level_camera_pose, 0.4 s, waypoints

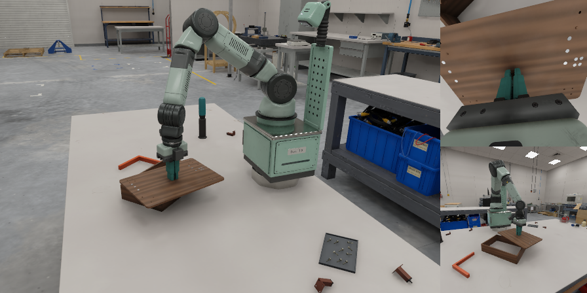R -161 548 1084, -3 100 4, 77 0 64, 7. Camera 659, 0 37 93, 100 -1 0
R460637521497600504577500564007

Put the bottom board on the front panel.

R451636539495600503553500585000
